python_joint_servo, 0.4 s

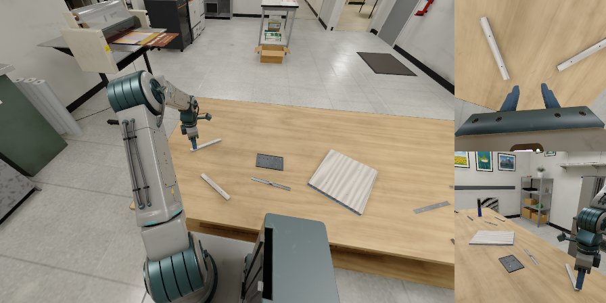R joints 59 45 -22 89 20 50 -118, 218 -546 144, 0 2 -100, -48 87 1, 45. Torso joints 531. Base. Head -80 47. Camera -63 71 782, 12 -67 -73, -98 -17 0
arm.servo_j([1.030, 0.784, -0.392, 1.557, 0.356, 0.881, -2.056])
arm.gripper.move(0.045)
torso.move(0.531)
base.move(0.000, 0.000, 0.000)
head.move(-1.395, 0.816)

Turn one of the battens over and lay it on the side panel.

arm.servo_j([1.163, 1.024, -0.352, 1.186, 0.356, 0.988, -2.186])
